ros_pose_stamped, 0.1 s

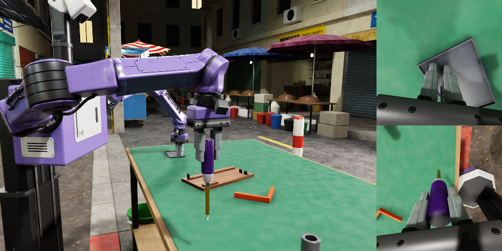R 563 -259 1023, -2 4 -100, -85 -53 -1, 31. L 343 700 775, 0 0 -100, -97 26 0, 12. Base. Camera 603 -950 1203, -12 98 -15, 99 12 0
right_pose: {position: {x: 0.5633, y: -0.2592, z: 1.0229}, orientation: {x: -0.874, y: 0.485, z: 0.019, w: 0.014}}
right_gripper: {position: 0.0312}
left_pose: {position: {x: 0.3435, y: 0.6999, z: 0.7754}, orientation: {x: -0.608, y: 0.794, z: -0.002, w: 0.001}}
left_gripper: {position: 0.0115}
base: {forward: 0.0000, left: 0.0000, turn_left: 0.000}

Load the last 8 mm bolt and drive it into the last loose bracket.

right_pose: {position: {x: 0.5628, y: -0.2591, z: 1.0237}, orientation: {x: -0.874, y: 0.485, z: 0.019, w: 0.014}}
right_gripper: {position: 0.0216}
left_pose: {position: {x: 0.3438, y: 0.7001, z: 0.7752}, orientation: {x: -0.608, y: 0.794, z: -0.002, w: 0.001}}
left_gripper: {position: 0.0065}
